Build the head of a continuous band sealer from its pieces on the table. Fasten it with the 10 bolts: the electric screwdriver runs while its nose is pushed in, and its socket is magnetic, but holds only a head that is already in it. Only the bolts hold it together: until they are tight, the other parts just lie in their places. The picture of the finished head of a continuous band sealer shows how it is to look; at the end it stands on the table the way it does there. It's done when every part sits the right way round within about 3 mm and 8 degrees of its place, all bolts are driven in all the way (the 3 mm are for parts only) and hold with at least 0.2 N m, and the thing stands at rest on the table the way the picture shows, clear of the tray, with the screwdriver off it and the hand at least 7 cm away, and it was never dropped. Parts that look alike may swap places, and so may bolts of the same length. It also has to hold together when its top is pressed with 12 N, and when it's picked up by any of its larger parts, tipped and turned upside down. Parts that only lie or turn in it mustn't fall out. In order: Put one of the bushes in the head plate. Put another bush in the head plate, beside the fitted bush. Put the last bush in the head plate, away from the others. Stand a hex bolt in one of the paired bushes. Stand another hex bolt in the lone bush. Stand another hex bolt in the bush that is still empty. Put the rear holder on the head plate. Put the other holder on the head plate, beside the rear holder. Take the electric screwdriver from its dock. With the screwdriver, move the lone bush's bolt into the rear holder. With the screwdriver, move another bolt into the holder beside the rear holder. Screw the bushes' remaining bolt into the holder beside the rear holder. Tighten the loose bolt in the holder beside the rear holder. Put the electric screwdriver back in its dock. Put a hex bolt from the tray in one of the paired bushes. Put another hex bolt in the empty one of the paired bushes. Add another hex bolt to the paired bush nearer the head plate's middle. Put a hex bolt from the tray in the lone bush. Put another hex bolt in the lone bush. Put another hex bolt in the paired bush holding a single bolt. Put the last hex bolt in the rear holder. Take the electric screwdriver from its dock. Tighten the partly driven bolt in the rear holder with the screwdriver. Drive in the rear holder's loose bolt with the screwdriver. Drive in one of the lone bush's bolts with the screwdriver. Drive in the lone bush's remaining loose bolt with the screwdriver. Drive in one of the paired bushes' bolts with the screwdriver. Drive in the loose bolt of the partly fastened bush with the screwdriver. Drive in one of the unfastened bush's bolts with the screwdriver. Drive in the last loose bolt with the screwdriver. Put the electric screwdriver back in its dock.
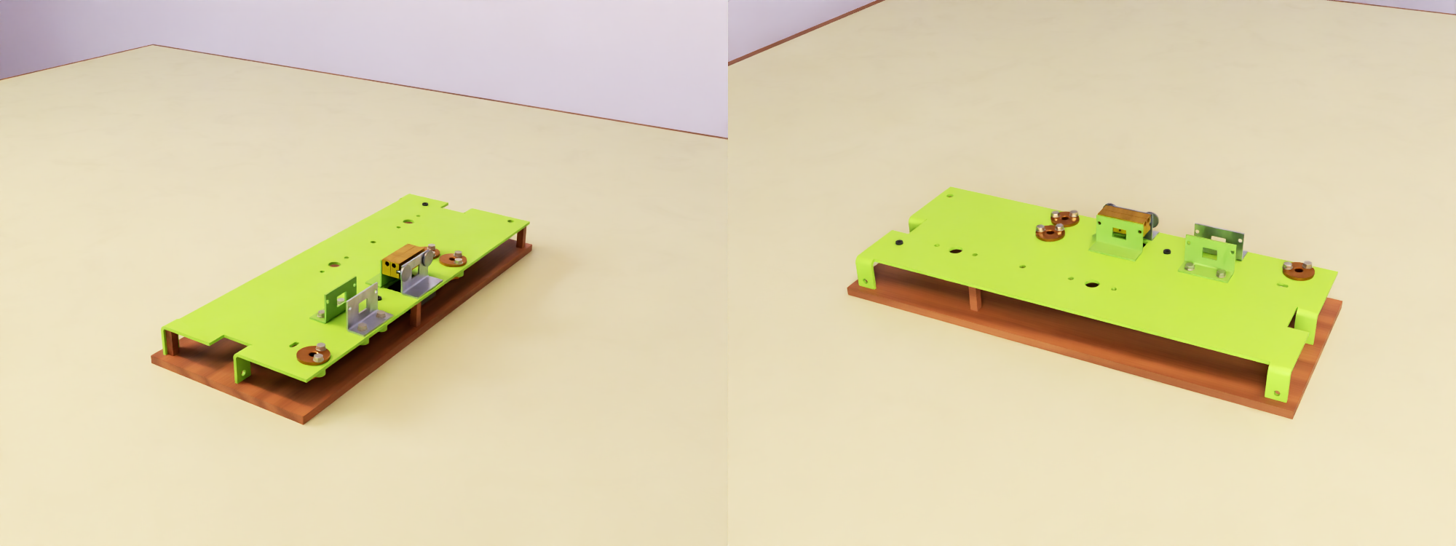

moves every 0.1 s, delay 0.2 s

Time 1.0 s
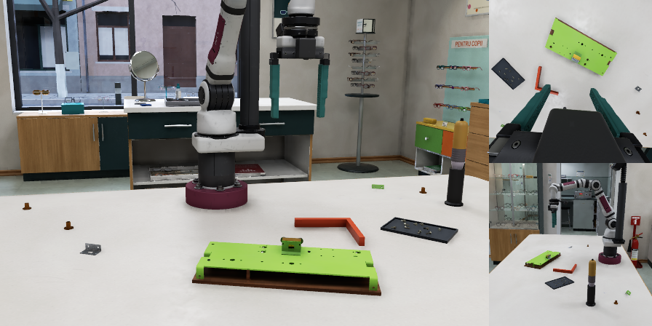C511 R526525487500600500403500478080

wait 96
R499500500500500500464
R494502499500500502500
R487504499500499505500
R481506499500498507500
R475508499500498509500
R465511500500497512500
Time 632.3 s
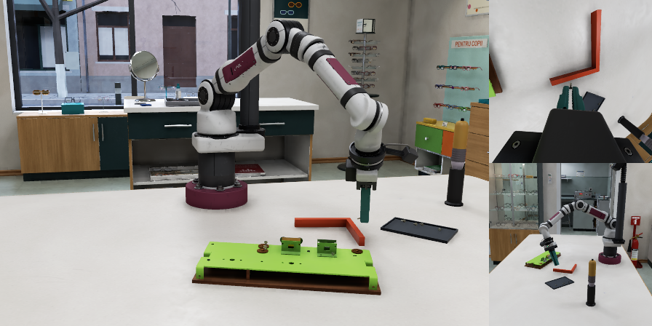C511 R561580503517589543514455588007

R458493474504498474500
R459492474501500473500
R459492473497501471500
R458493474493502470500
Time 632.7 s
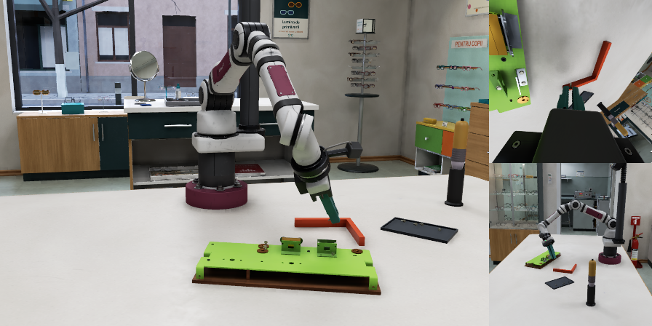C511 R543577492546574549493448585007

R457493475489504470500
R457492476486506471500
R458492477483508473500
R458494476481509476500
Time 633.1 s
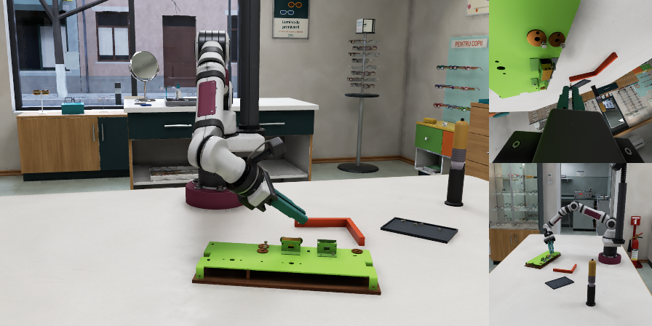C511 R525573481577553536479467592007

R464500480482508481500
R474508486486506487500
R485514493491504492500
R493517498
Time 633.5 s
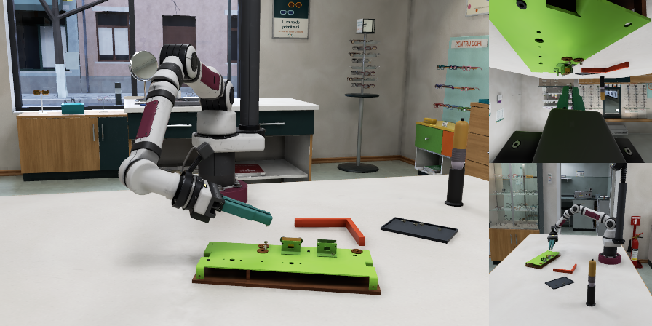C511 R511573473593535516485496599007

R498515500499501499500
R500512500
R500509500
R501506500
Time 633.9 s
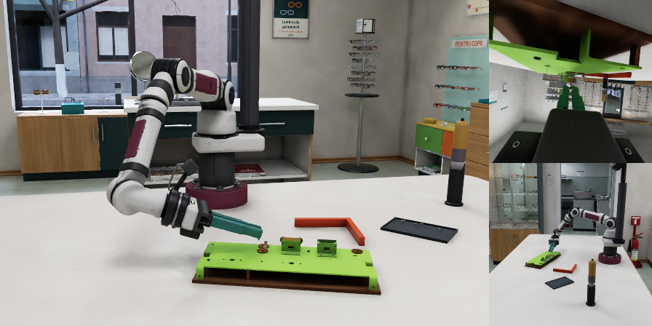C511 R509579473594531513487500599007

R501504500
R500503500
R500503500
R500502500
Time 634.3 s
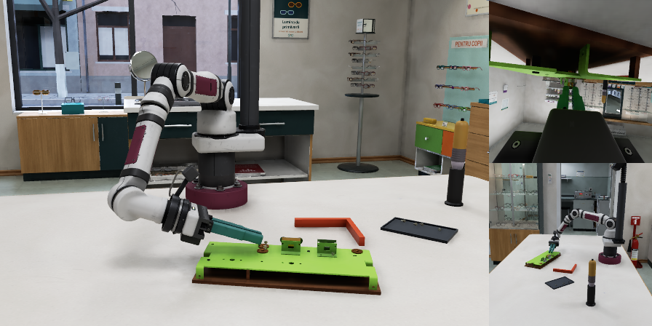C511 R509581473594532513487500599007

hold
hold
R500500500
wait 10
R500501500
R499502500
R499503500
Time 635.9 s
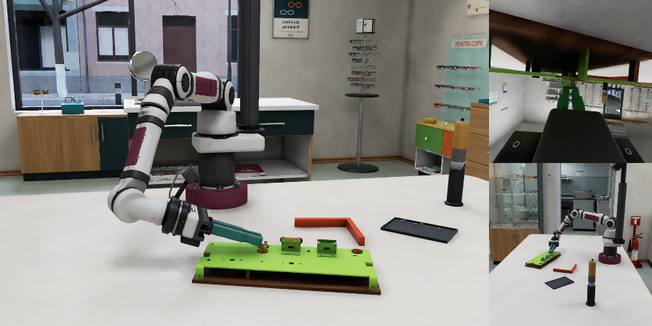C511 R509582473594532513487500599007

hold
R500502500
R501502500
hold
